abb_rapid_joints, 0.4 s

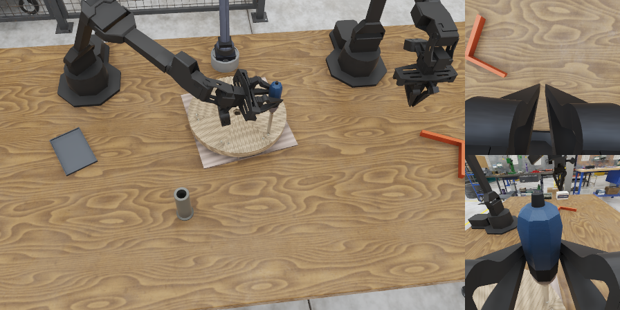R joints 50 31 73 75 45 90, 359 100 969, -11 93 -35, 99 12 0, 31. L joints 0 -7 103 0 78 0, 400 469 957, 10 0 -100, -1 -100 -1, 6. Camera 1031 -111 1744, -54 8 -84, 11 99 2
T_ROB_R: MoveAbsJ [49.9,31.4,72.9,75.5,44.9,89.8], vmax, fine, tool0;
T_ROB_R: g_MoveTo 31.2;
T_ROB_L: MoveAbsJ [0.4,-7.0,103.4,-0.3,78.1,-0.2], vmax, fine, tool0;
T_ROB_L: g_MoveTo 6.1;

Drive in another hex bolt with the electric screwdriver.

T_ROB_R: MoveAbsJ [49.9,31.0,72.5,74.8,45.1,90.7], vmax, fine, tool0;
T_ROB_R: g_MoveTo 21.2;
T_ROB_L: g_MoveTo 6.3;
